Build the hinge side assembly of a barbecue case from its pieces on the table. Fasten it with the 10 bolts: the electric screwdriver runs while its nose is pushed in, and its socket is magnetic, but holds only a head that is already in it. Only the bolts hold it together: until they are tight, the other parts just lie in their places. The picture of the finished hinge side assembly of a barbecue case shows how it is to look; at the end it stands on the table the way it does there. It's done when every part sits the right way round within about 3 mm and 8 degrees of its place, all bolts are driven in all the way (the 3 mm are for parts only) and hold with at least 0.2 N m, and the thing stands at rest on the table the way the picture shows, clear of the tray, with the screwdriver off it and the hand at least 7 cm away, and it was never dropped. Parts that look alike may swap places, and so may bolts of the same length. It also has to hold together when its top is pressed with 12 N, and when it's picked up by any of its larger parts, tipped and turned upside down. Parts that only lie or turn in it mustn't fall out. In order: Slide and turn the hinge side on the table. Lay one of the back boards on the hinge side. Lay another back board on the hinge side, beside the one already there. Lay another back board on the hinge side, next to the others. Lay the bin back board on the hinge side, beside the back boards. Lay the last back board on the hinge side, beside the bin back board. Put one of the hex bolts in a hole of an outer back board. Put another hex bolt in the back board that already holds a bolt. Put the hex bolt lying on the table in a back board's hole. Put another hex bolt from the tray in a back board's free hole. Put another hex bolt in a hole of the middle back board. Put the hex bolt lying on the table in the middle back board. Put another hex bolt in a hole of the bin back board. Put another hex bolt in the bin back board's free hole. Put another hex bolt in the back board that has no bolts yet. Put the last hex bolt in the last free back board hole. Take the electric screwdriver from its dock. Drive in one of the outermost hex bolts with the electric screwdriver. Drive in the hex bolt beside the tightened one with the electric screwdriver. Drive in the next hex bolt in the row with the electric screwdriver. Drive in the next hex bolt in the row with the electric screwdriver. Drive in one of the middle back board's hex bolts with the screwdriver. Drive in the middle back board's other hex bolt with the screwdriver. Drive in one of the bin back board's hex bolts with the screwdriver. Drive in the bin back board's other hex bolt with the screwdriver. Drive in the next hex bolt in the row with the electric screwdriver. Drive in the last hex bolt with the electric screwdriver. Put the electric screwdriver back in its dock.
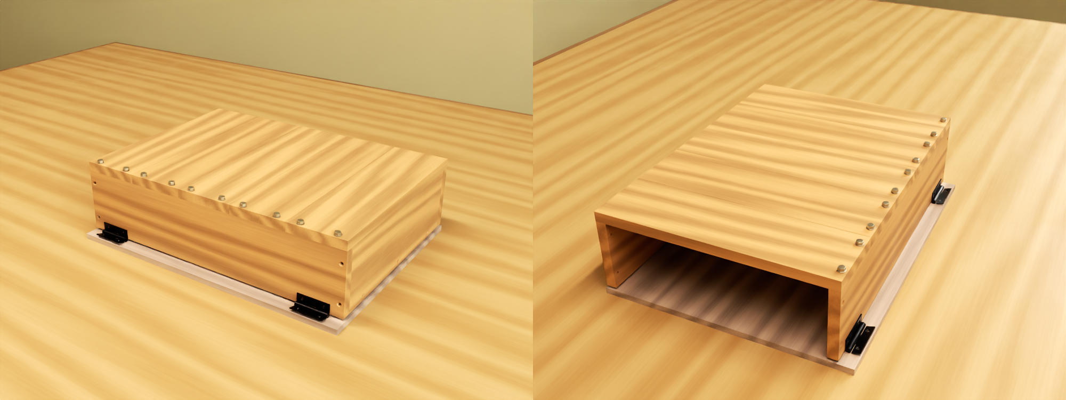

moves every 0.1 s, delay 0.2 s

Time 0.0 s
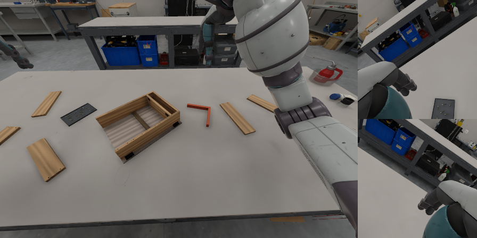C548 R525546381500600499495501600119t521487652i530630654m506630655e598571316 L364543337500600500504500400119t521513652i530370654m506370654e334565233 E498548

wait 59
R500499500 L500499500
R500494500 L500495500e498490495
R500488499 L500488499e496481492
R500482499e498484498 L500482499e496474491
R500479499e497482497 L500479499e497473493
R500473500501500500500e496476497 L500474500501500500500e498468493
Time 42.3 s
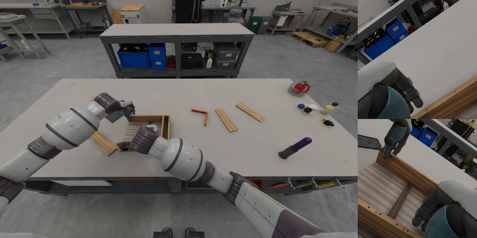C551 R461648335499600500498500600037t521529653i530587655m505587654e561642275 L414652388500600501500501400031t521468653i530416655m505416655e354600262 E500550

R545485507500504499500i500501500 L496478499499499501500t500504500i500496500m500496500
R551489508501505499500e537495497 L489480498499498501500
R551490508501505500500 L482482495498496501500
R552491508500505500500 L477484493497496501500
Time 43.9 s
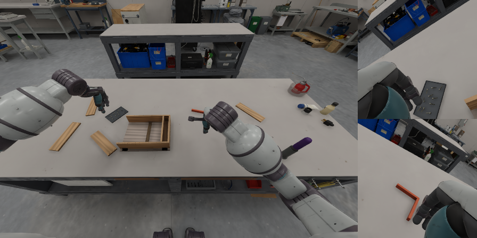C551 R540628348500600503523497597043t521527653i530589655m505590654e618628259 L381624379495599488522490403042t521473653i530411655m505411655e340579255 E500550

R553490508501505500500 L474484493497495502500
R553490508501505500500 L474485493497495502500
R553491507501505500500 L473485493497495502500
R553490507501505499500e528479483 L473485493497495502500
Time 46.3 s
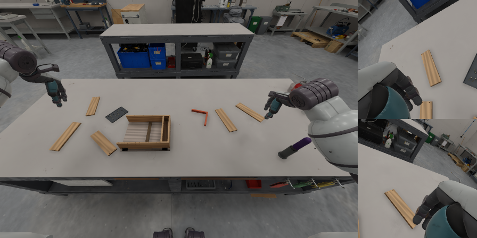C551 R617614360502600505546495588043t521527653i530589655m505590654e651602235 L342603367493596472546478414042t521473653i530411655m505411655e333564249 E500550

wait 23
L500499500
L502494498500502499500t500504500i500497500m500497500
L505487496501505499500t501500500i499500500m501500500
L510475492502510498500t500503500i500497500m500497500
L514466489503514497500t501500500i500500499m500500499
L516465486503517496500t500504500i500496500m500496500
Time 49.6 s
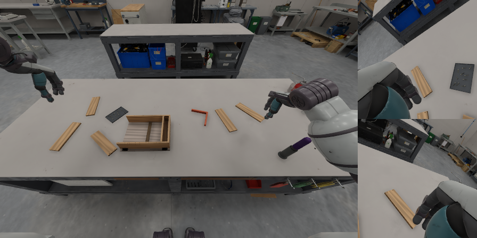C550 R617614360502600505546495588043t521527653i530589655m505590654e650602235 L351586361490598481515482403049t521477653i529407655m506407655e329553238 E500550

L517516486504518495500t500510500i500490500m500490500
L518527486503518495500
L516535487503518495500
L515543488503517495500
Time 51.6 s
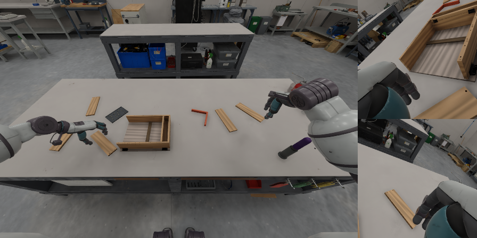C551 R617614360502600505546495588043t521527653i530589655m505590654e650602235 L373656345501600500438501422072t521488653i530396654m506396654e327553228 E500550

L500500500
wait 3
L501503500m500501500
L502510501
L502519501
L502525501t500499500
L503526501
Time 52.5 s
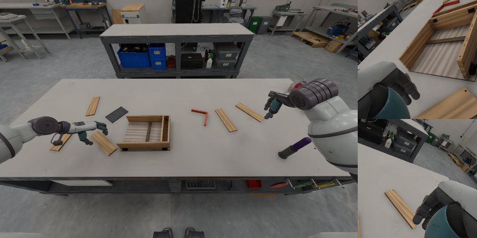C550 R617614360502600505546495588043t521527653i530589655m505590654e650602236 L373659345501600500438501422072t521489653i530396654m506396655e328556229 E500550

L502519501
L501511500
L500504500
hold
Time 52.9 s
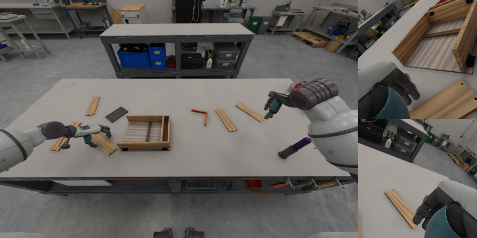C551 R617614360502600505546495588043t521527653i530589655m505590654e651602235 L374668345501600500438501422072t521488653i530396654m506396655e329562230 E500550

hold
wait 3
L500502500
L500504500t500498500i500503500m500502500
Lt500496500i500505500m500505500
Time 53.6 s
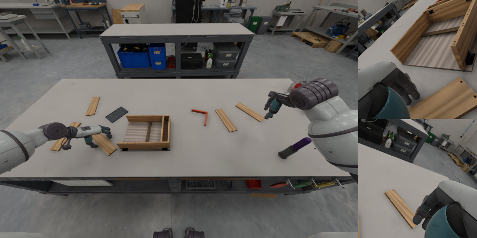C551 R617614360502600505546495588043t521527653i530589655m505590654e651602235 L374668345501600500438501422071t521488653i530396654m506396655e329563230 E500550

Li500505500m500505500
Lt500495500i500505500m500505500
Li500505500m500505500
L500503500i500505500m500505500
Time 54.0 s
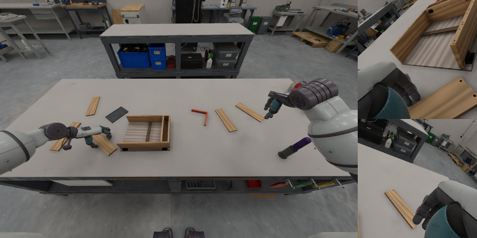C550 R617614360502600505546495588043t521527653i530589655m505590654e650602236 L374669345501600500438500422066t521487653i530401655m506401655e329563230 E500550

Lt500495500i500505500m500505500
L500504500i500505500m500501500
Lt500495500i500505500m500499500
Lt500498500i500501500m500501500
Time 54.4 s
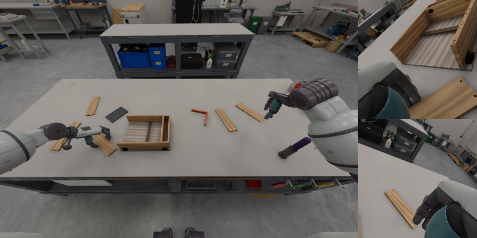C550 R617614360502600505546495588043t521527653i530589655m505590654e650602236 L374669346501600500438500422060t521486653i530406655m506406655e329563230 E500550

L500505500t501493499i500503499m500503499
Lt501487499i500506499m500505499
Lt501485499i500508499
L500504500t501484499i500508499m500504499
Li500508499m500505499
Li500508499
hold
Li500508499
hold
L500505500
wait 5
Le504524487
Re502497500
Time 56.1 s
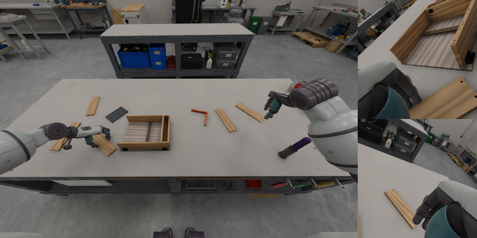C550 R617614360502600505546495588043t521527653i530589655m505590654e650602236 L374669346500600500438500422057t521485653i530408654m506408654e329563230 E500550

hold
L498504498501501500500i500508499m500505499
L497504497
L494504494500503500500
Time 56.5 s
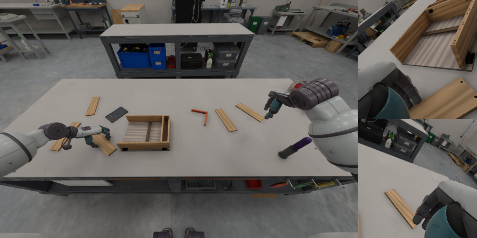C550 R617614360502600505546494588043t521527653i530589655m505590654e651601236 L374669346501600500438500422056t521485653i530408654m506408654e330569227 E500550

L490504491500505500500
L486505487500506500500i500510499
L483505485500507500500t499487499
L482505484499508500500
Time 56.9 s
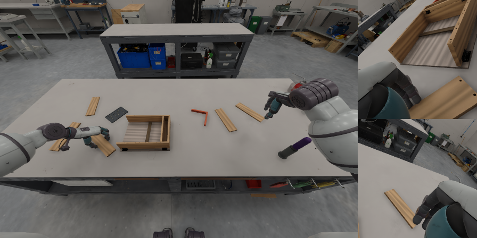C551 R617614360502600505546495588043t521527653i530589655m505590654e651601235 L371669343500600501434501425056t522483653i530407655m506407654e329566226 E500550

L483505484499509500500i500511498
L483505484499509500500i500510499
L483505484499508500500i500511498
L483505484500508500500i500510499
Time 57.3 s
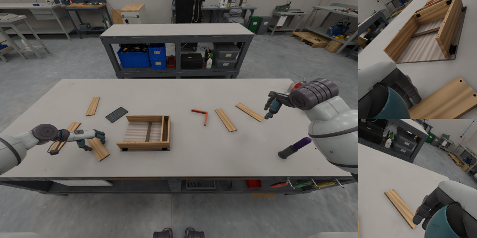C550 R617614360502600505546495588043t521527653i530589655m505590654e651601235 L365669338501600501426501433056t521483653i530407655m506407654e328563224 E500550

L482505483500508500500i500511498
L482505483499508500500m500507499
L482506484499508500500
L483506484499509500500
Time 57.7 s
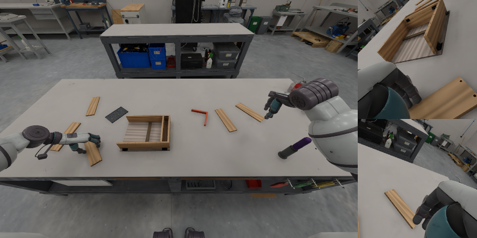C550 R617614360502600505546495588043t521527653i530589655m505590654e651601235 L358669331501600501418501442056t520483653i530407655m506407655e327559222 E500550

L482506482499509500500t501488499
L482506482499509500500
L481505482499509500500
L481505481499509500500i500510498
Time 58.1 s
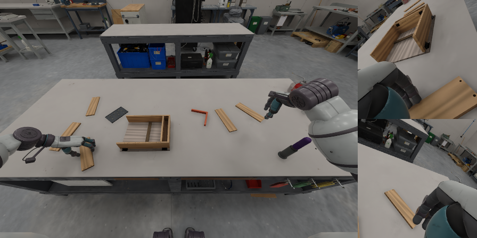C551 R617614360502600505546495588043t521527653i530589655m505590654e651601235 L353669326500600501413501451056t521483653i530407655m505407655e327555222 E500550

L481505481499510500500i500511498
L480505480499510500500
L480505480499510500500
L480505480499510500500
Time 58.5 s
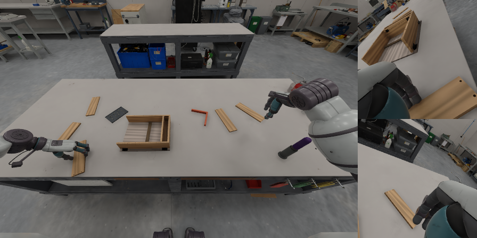C550 R617614360502600505546495588043t521527653i530589655m505590654e651601235 L347669319500600501407501463056t521483653i530407655m505407655e326552221 E500550

L480505480499510500500
L479505480499510500500
L479505479499510500500t502488499
L479505479499511500500
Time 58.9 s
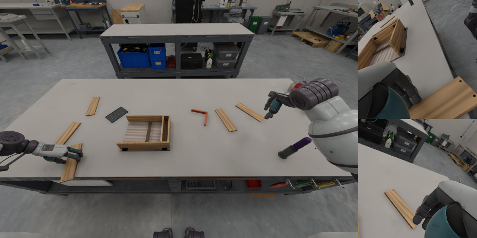C551 R617614360502600505546495588043t521527653i530589655m505590654e651601235 L339669312500600501403501476056t520483653i530407655m505407655e326549222 E500550

L479505479499511500500m501508498
L480505480499510500500
L482505482499509500500
L485505485499507500500
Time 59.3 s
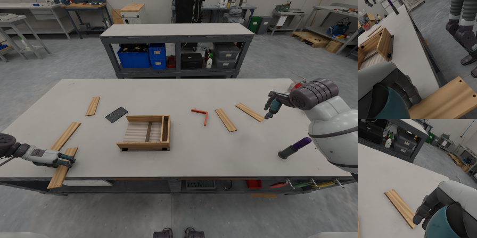C551 R617614360502600505546495588043t521527653i530589655m505590654e651601235 L332669305501600501400501490056t520483653i530407654m506407655e326547222 E500550

L489505489499505500500
L493505492
Lt503487499
hold
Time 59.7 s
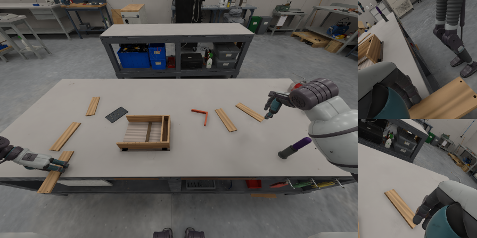C551 R617614360502600505546495588043t521527653i530589655m505590654e651601235 L327669300500600501400500499056t520483653i530407654m506407655e326546222 E500550

hold
hold
Le524617440
Lt504487499
Lt499483498i500507499m500504499
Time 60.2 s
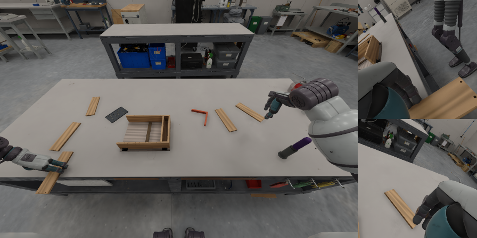C551 R617614360502600505546495588043t521527653i530589655m505590654e651601235 L327669300500600500400500500056t520483653i530407654m506407654e326550221 E500550

hold
Lt499485499i500508499m500504499
Lt502491499i500507499m500505499
Lt501498500i500502500m500502500
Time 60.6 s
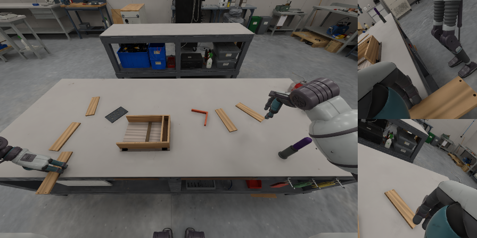C550 R617613360502600505546494588043t521527653i530589655m505590654e651601236 L327668300500600500400500499055t521483653i530408654m506408654e332574207 E500550

Lt501501500i500501500m500501500
Lt501501500i500499500m500499500
Lt501501500i500499500
Lt501501500i500499500m500499500
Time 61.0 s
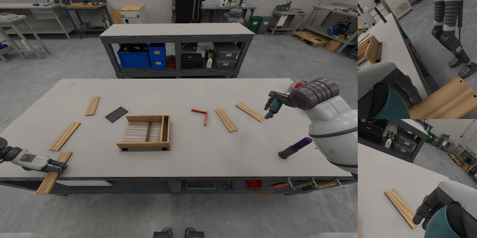C551 R617614359502600505546495588043t521527653i530589655m505590654e651601235 L327669300500600500400500499058t521485653i530407654m506407654e332574207 E500550

Lt501504500i500496500m500497500
Lt501506500i500495500m500496500
hold
Lt502506500i500496500
Lt501505500i500496500
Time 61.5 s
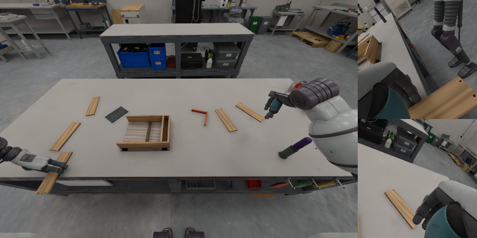C550 R617614359502600505546495588043t521527653i530589655m505590654e651601235 L327669300500600500400500499064t522488653i530404654m506404654e332574207 E500550

L500502500t501507500i501489500m501491500
L500500499t500504501i501490501
L501495498t500505500i501488500m500488500
L501490493t499500500i500496500m500491500
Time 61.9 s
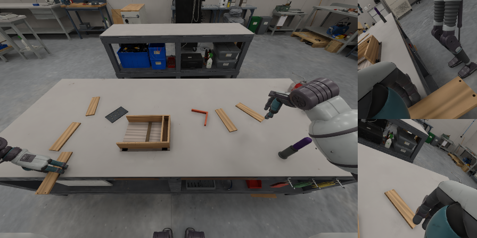C551 R617614359502600505546495588043t521527653i530589655m505590654e651601235 L327669299500600500400500499077t523494653i530395654m506398654e332574207 E500550

L500490481t499502500i499497500m499494501
L499495470t499502500m500498500
L499498467500500499500t500504500i500497500m500498500
L498499473t500502500m500499500
